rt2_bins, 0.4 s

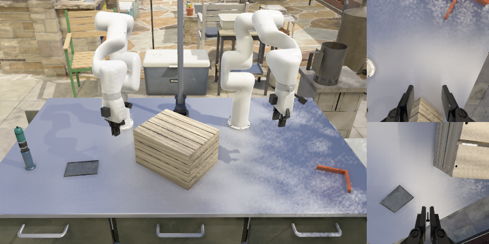R 431 -279 212, 12 1 -99, 54 84 7, 6. L 401 431 249, 0 0 -100, 98 17 0, 50. Camera 1581 5 976, -85 1 -53, 1 100 0

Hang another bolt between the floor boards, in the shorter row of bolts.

0 120 166 149 113 155 224 240 128 128 128 128 128 128 111
